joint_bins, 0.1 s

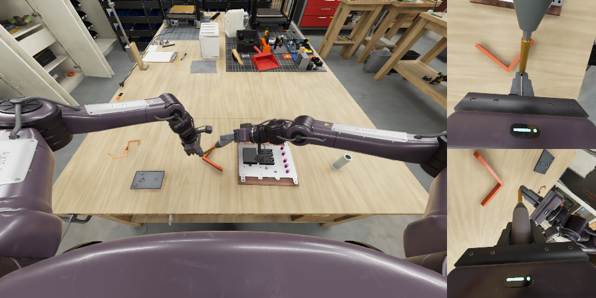R joints 82 53 -105 109 -15 5 119, 521 -13 228, 32 79 -53, -50 61 61, 36. L joints 88 34 -108 88 -59 7 -125, 513 105 120, 0 -24 -97, -100 0 0, 3. Torso joints 770. Base. Head 0 55. Camera 129 -1 710, 57 0 -82, 0 -100 0

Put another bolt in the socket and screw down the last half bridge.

128 128 128 128 128 128 128 0 128 127 128 127 128 128 128 0 128 128 128 128 128 128
